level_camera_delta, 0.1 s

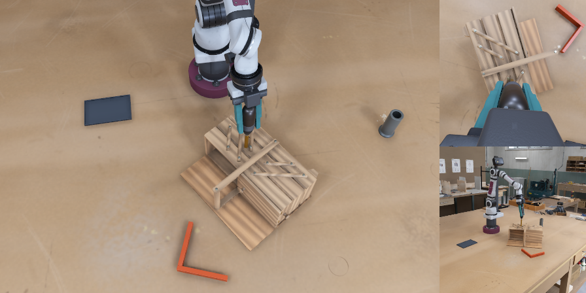R 60 847 538, 7 98 -20, -95 0 -32, 33. Camera 1090, -1 87 49, 100 1 0

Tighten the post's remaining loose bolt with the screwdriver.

R502499499500500500467
